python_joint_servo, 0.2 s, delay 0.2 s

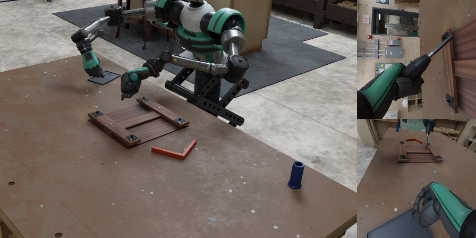R joints 90 45 -79 77 118 -72 -27, 556 -136 801, -44 15 -89, 49 87 -9, 0, tips 18 40 106, 19 53 107, 7 44 65, -10 42 57, -21 41 52. L joints 76 52 -50 87 41 -47 -23, 749 324 918, 60 46 -66, -70 70 -15, 0, tips 37 -65 102, 19 -35 72, 5 -34 71, -9 -29 69, -21 -28 67. Torso joints 143. Base. Camera 1723 1672 1714, -60 -65 -47, -75 66 5
right.servo_j([1.576, 0.787, -1.384, 1.340, 2.055, -1.252, -0.466])
right.gripper.move(0.000)
right.move_thumb(0.018, 0.040, 0.106)
right.move_index(0.019, 0.053, 0.107)
right.move_middle(0.007, 0.044, 0.065)
right.move_ring(-0.010, 0.042, 0.057)
right.move_little(-0.021, 0.041, 0.052)
left.servo_j([1.332, 0.902, -0.880, 1.523, 0.724, -0.817, -0.396])
left.gripper.move(0.000)
left.move_thumb(0.037, -0.065, 0.102)
left.move_index(0.019, -0.035, 0.072)
left.move_middle(0.005, -0.034, 0.071)
left.move_ring(-0.009, -0.029, 0.069)
left.move_little(-0.021, -0.028, 0.067)
torso.move(0.143)
base.move(0.000, 0.000, 0.000)

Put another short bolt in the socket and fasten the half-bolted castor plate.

right.servo_j([1.580, 0.777, -1.393, 1.343, 2.061, -1.218, -0.272])
right.move_thumb(0.018, 0.044, 0.104)
right.move_index(0.020, 0.049, 0.105)
right.move_middle(0.007, 0.044, 0.064)
right.move_ring(-0.010, 0.042, 0.058)
left.servo_j([1.313, 0.844, -0.883, 1.659, 0.779, -0.922, -0.277])
left.move_thumb(0.035, -0.072, 0.098)
left.move_index(0.021, -0.044, 0.052)
left.move_middle(0.005, -0.045, 0.054)
left.move_ring(-0.010, -0.040, 0.051)
left.move_little(-0.023, -0.041, 0.047)
torso.move(0.144)
